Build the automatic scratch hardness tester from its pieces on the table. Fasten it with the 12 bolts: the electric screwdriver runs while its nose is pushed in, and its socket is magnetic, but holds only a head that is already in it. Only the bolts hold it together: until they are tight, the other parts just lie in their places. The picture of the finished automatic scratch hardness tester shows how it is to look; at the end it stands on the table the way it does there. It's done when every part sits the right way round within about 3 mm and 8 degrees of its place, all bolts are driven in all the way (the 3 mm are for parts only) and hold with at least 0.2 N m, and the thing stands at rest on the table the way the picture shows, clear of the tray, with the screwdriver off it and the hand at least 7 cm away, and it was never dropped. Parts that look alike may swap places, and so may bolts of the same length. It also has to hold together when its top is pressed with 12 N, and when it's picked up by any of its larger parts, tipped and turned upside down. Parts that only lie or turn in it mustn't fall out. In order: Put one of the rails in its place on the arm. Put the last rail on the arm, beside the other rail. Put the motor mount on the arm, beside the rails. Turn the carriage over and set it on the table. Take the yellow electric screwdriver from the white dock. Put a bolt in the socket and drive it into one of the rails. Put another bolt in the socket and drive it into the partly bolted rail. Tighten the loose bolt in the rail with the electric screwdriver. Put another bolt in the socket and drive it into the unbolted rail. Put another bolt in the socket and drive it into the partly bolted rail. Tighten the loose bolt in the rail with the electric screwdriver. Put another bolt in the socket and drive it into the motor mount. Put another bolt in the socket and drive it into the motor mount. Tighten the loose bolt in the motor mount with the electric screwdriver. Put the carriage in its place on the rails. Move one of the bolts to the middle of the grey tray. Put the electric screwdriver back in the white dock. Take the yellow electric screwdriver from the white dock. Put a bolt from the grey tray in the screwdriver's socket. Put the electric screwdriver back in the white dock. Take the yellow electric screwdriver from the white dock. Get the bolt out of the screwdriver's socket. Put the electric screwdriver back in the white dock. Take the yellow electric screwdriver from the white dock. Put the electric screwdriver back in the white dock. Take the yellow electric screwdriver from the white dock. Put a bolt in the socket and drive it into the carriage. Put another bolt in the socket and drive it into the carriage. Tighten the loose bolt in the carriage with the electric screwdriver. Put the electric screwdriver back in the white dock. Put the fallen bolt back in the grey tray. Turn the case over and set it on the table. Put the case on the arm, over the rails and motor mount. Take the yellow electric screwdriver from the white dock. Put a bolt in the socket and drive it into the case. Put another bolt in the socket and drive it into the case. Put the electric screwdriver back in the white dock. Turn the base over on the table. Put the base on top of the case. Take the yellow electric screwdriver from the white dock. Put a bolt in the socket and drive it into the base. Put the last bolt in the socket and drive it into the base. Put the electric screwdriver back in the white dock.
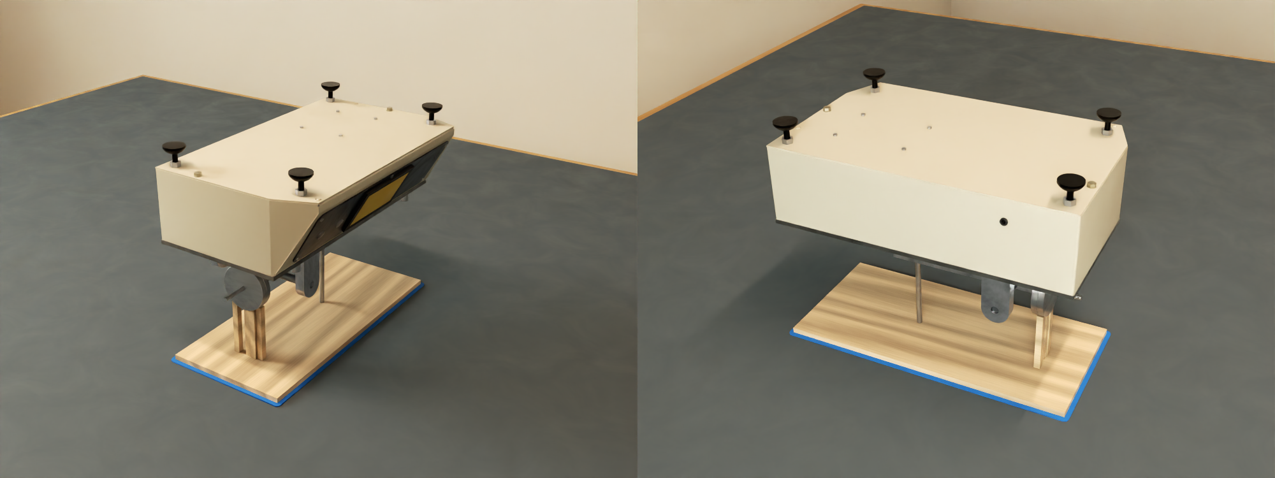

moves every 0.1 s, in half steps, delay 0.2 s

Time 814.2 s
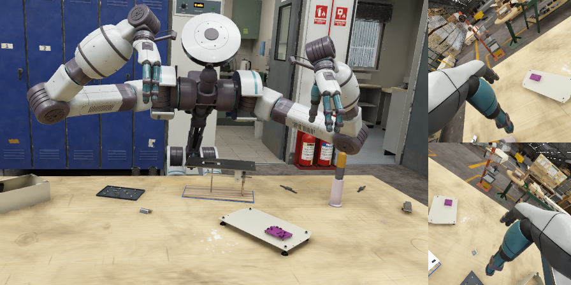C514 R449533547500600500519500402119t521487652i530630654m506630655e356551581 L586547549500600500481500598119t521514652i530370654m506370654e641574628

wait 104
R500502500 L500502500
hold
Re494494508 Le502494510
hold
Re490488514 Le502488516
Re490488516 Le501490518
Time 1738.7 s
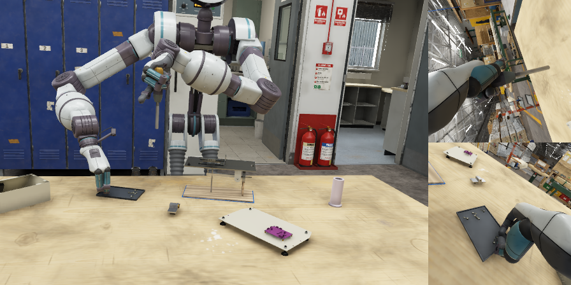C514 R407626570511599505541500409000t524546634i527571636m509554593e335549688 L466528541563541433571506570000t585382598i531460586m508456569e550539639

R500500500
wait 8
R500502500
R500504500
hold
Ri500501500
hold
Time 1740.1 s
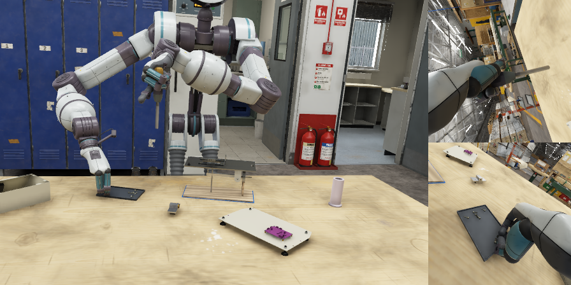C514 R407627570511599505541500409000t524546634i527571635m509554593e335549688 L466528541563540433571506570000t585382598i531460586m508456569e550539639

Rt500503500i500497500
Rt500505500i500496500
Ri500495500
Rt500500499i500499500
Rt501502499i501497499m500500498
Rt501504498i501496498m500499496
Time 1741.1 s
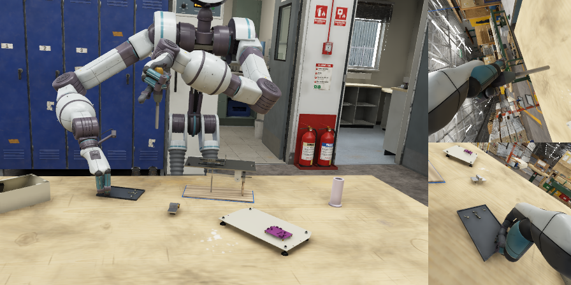C514 R407628570511599505541500409000t524550633i528566635m509553590e335549688 L466528541563540433571506570000t585382598i531460586m508456569e550539639

Rm500500496
Rm500501497
hold
hold
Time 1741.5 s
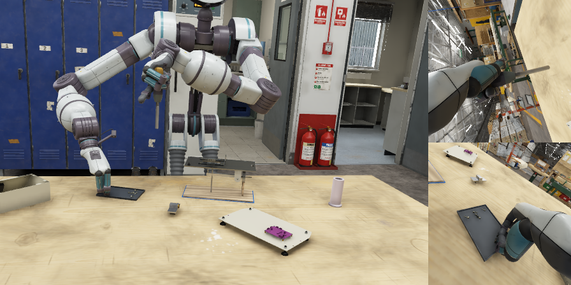C514 R407627570511599505541500409000t524550633i528566635m509554585e336550689 L466528541563540433571506570000t585382598i531460586m508456569e550539639

hold
hold
hold
hold
hold
Rt501502499
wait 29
R500500500
R502492500
R507478497503502496500
R516458489509502487500
R530444481515504476500
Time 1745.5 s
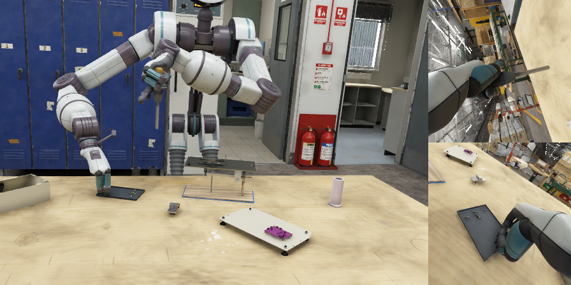C514 R407627570511599505541500409000t524550633i528566635m509555583e336550689 L466528541563541433571506570000t585382598i531460586m508456569e550539639

R543434476521506465500 L500498500
R552432473527508456500 L498500500
R558430473530508451500
R558432475528508448500
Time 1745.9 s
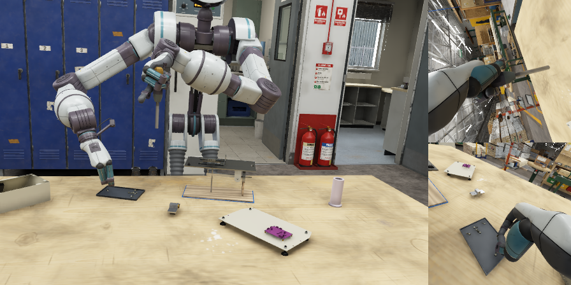C514 R414616567527595514539503408000t524550633i528566635m509555583e337550684 L466528541563540433571506570000t585382598i531460586m508456569e549539639

R560432475528508448500 L500498500
R560434473526508448500
R561434471526508448500
R558436473525508446500
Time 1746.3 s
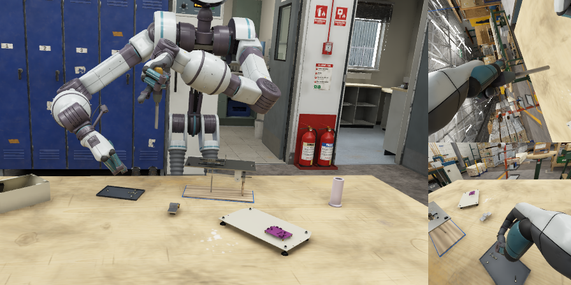C514 R428600562560574530535509407000t524550633i528566635m509555583e345556677 L466528541563540433571506570000t585382598i531460586m508456569e549539639

R560436475525508446500
R562436475524508448500
R561438477522508449500 L500498502
R557448480519508455500
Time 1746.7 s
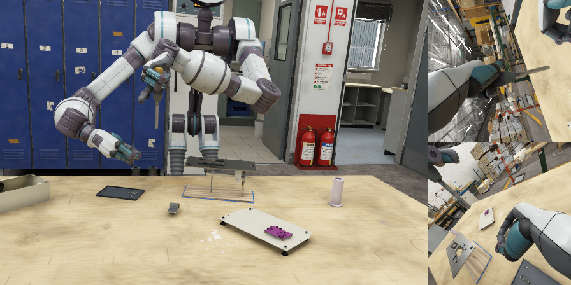C514 R441585557584540537534513407000t524550633i528566635m509555583e357565671 L466528540563541433571506570000t585382598i531460586m508456569e549539639

R541462486513506466500 L500500502
R526474491508504479500
R511488496504504491500e508506500
hold
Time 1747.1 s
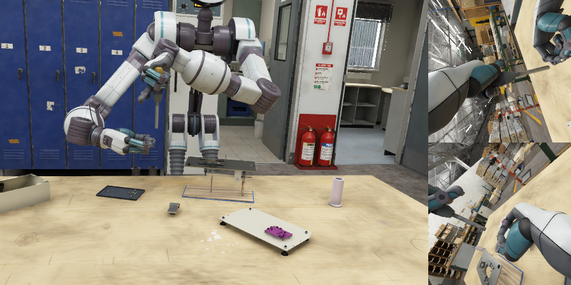C514 R453572553593507536535514407000t524550633i528566635m509555583e369573669 L466528541563541433571506570000t585382598i531460586m508456569e549539639

hold
R500502500
L500498500500500502500
hold
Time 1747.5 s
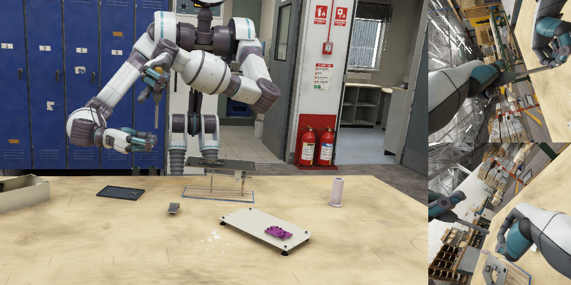C514 R454570552594502534534515407000t524550633i528566635m509555583e370573669 L466528541563540433571506570000t585382598i531460586m508456569e549539639

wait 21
Ri501497499
hold
Rt500503499
hold
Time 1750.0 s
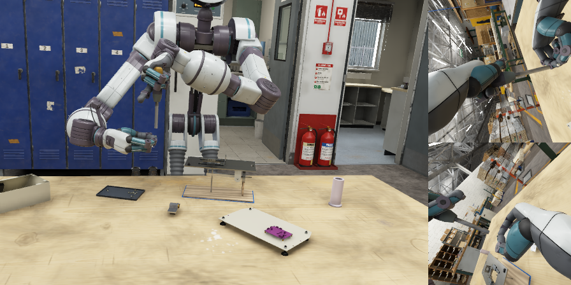C514 R454570552594502534534515407000t524550633i528566635m509555583e370573669 L466528541562540433571506570000t585382598i531460586m508456569e549539639

hold
hold
hold
hold
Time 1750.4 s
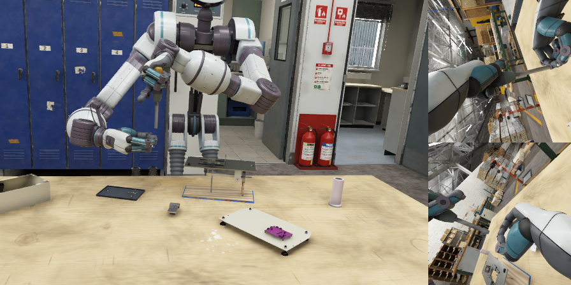C514 R454570552594502534534515407000t524550633i528566635m509555583e370573669 L466528541562540433571506570000t585382598i531460586m508456569e549539639

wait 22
R500498500
R500494500m500500501
R500488500m500500502
R500484500t501503498
R500482500m500500502
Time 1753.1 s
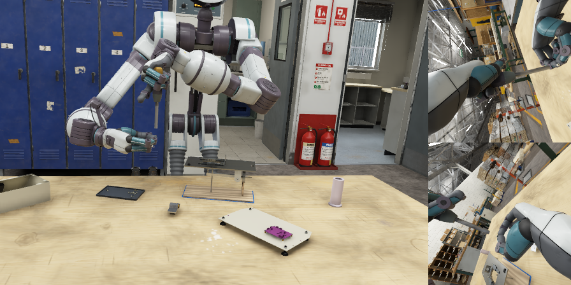C514 R454570552594502534534515407000t524550633i528566635m509555583e370573669 L466528541562540433571506570000t585382598i531460586m508456569e549539639

R500480500
R500482500
R500488500
R500494500
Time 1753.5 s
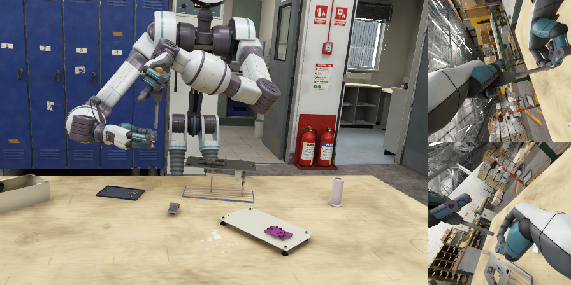C514 R455566552594502534534515407000t524550633i528566635m509554586e369572669 L466528541562540433571506570000t585382598i531460586m508456569e549539639

R500496500
R500496500
R498496500
R498498502
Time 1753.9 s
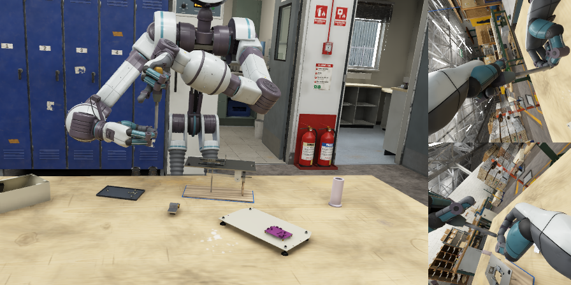C514 R454565552594502534534515407000t524550633i528566635m509554586e369572668 L466528541562540433571506570000t585382598i531460586m508456569e549539639

hold
R497500504
R499498504
hold
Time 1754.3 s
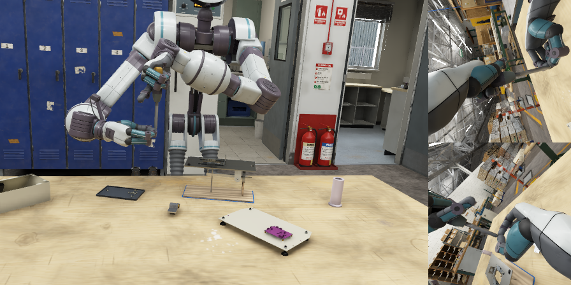C514 R454564552594502534534515407000t524550633i528566635m509554586e368572668 L466528541562541433571507570000t585382598i531460586m508456569e549539639

R504498503
R504500501
R502500498
R501498496
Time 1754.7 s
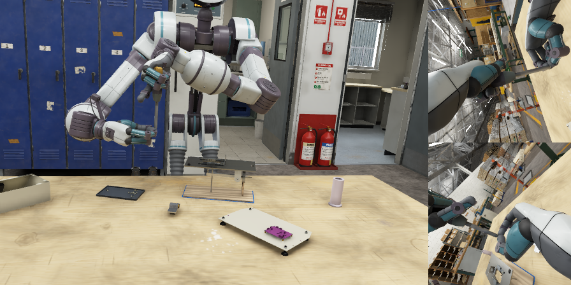C514 R454564552594502534534515407000t524550633i528566635m509554586e368572669 L466527541562541433571506570000t585382598i531460586m508456569e549539639

L500500500
R498496498
hold
R498498502
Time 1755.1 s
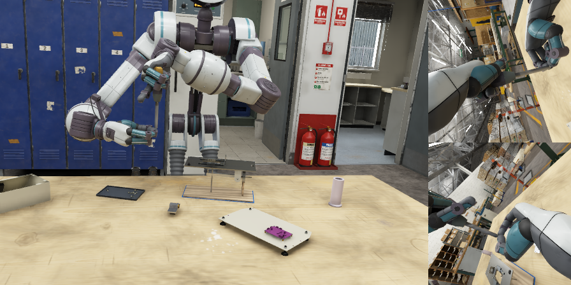C514 R455564552594502534534515407000t524550633i528566635m509554586e369572668 L466527541562541433571506570000t585382598i531460586m508456569e549539639

R497498504
hold
hold
hold
